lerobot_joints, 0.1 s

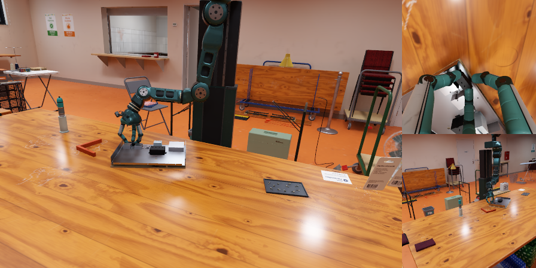R joints 77 2 91 21 -59 145, 199 -355 33, 0 0 -100, -68 73 0, 27, tips 0 -26 152, 13 8 148, -21 12 151. Torso joints 749. Base. Camera 1263 180 494, -93 -17 -34, -19 98 5
{"j1.pos": 76.6, "j2.pos": 2.1, "j3.pos": 91.3, "j4.pos": 21.5, "j5.pos": -59.0, "j6.pos": 144.9, "grip.pos": 18, "thumb_x.pos": 0.0, "thumb_y.pos": -26.4, "thumb_z.pos": 152.1, "index_x.pos": 13.0, "index_y.pos": 7.5, "index_z.pos": 148.4, "middle_x.pos": -21.0, "middle_y.pos": 12.1, "middle_z.pos": 151.2, "t1.pos": 749.3, "forward.pos": 0.0, "left.pos": 0.0, "turn_left.pos": 0.0}

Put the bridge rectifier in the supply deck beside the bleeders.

{"j1.pos": 77.1, "j2.pos": 2.2, "j3.pos": 90.9, "j4.pos": 21.8, "j5.pos": -59.2, "j6.pos": 144.3, "grip.pos": 8, "thumb_x.pos": 0.0, "thumb_y.pos": -19.4, "thumb_z.pos": 149.4, "index_x.pos": 12.9, "index_y.pos": 7.6, "index_z.pos": 148.4, "middle_x.pos": -10.6, "middle_y.pos": 8.5, "middle_z.pos": 147.3, "t1.pos": 749.2, "forward.pos": 0.0, "left.pos": 0.0, "turn_left.pos": 0.0}
